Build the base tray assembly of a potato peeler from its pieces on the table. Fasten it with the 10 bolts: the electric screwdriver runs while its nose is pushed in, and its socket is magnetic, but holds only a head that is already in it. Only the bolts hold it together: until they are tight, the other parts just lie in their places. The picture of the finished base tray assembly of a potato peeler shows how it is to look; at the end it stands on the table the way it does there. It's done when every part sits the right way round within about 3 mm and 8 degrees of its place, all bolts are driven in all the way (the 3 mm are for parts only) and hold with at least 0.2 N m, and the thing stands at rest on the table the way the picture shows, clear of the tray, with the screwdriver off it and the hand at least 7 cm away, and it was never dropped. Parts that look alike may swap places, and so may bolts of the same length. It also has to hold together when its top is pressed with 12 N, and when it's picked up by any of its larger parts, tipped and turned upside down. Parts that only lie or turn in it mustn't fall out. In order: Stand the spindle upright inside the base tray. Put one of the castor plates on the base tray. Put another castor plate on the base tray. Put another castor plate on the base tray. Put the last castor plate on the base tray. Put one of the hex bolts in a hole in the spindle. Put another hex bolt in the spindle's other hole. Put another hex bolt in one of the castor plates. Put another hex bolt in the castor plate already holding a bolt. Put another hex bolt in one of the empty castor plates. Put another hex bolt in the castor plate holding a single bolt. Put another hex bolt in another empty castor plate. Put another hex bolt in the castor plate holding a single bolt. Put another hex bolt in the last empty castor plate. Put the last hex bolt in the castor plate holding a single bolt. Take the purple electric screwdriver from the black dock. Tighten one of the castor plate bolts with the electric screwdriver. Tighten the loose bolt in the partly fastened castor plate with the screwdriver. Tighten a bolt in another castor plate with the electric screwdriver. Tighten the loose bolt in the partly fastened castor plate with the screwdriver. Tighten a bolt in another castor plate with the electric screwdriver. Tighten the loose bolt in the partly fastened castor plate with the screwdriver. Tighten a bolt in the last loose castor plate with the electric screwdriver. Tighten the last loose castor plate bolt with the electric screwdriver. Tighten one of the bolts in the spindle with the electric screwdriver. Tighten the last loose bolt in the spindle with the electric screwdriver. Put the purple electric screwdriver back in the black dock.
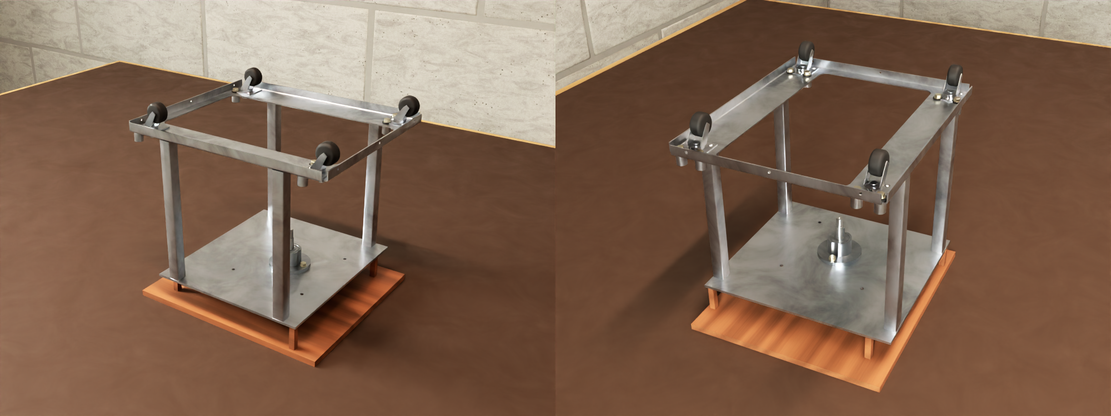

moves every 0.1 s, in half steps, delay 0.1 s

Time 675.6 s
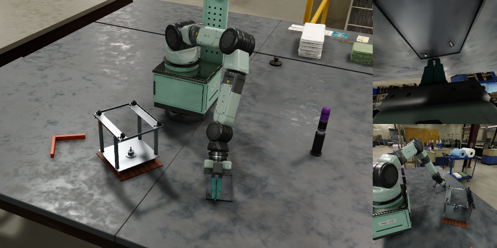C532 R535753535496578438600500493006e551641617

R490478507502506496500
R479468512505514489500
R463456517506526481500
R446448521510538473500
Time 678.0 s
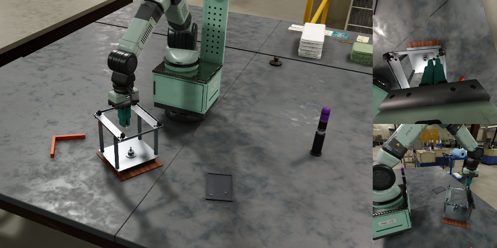C532 R454701569500600497425498434006e488597629

R490528503
R496520501
R500510500
hold
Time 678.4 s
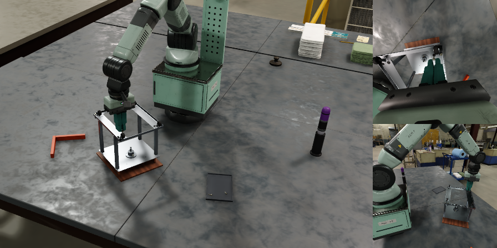C532 R450707570500600500419500442006e486600626

hold
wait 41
R500502500
R500506500500500503500
R499508498
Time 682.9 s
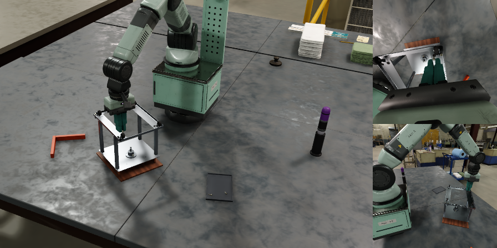C532 R450707570500600500419500441006e486601626

R499508498
R500506500
hold
R502502499
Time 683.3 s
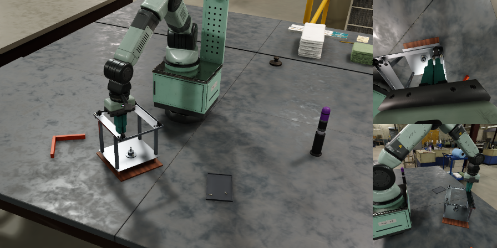C532 R450709570499600500419499441006e486601625

hold
hold
R500502500
hold
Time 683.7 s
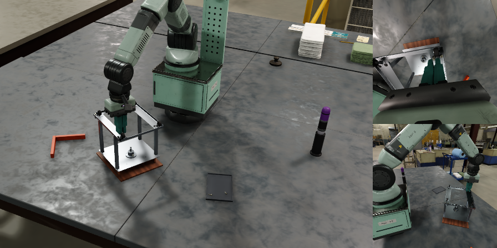C532 R450709570499600500419499441006e487601625

R500502500
hold
R500502500
R500502500
